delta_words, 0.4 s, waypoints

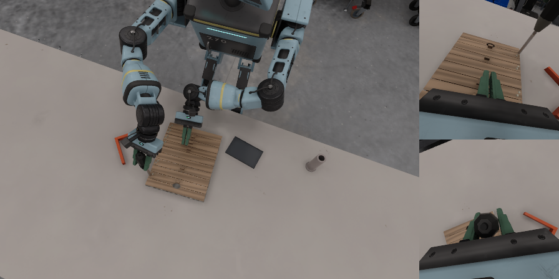R -207 862 308, -24 84 -49, -89 0 45, 34. L -60 969 449, -17 56 -81, -98 1 20, 4. Base. Camera 1811, 4 90 43, 100 -5 0

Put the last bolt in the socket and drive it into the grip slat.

R down 6 tipaway 0 close 34 L left 50 down 20 near 40 tipaway 2 cw 21 close 2 B500500500
